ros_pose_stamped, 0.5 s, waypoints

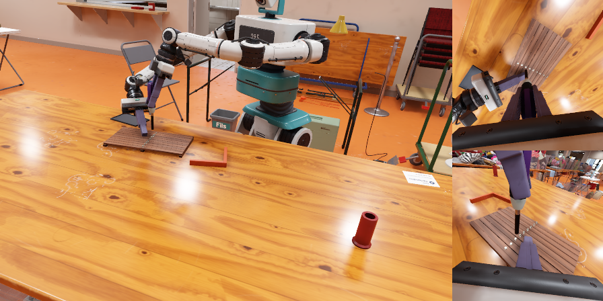R 611 -109 32, 23 82 -53, 96 -27 0, 0. L 589 -90 159, 33 -9 -94, 26 97 0, 27. Base. Camera 1171 1006 570, -60 -67 -44, -76 64 7
right_pose: {position: {x: 0.6110, y: -0.1092, z: 0.0319}, orientation: {x: -0.694, y: -0.530, z: -0.389, w: 0.293}}
right_gripper: {position: 0.0000}
left_pose: {position: {x: 0.5891, y: -0.0902, z: 0.1586}, orientation: {x: 0.127, y: 0.976, z: -0.023, w: 0.174}}
left_gripper: {position: 0.0272}
base: {forward: 0.0000, left: 0.0000, turn_left: 0.000}

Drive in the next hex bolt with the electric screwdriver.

right_pose: {position: {x: 0.6100, y: -0.1095, z: 0.0291}, orientation: {x: -0.696, y: -0.531, z: -0.385, w: 0.293}}
right_gripper: {position: 0.0003}
left_pose: {position: {x: 0.5877, y: -0.0900, z: 0.1468}, orientation: {x: 0.127, y: 0.976, z: -0.023, w: 0.174}}
left_gripper: {position: 0.0000}
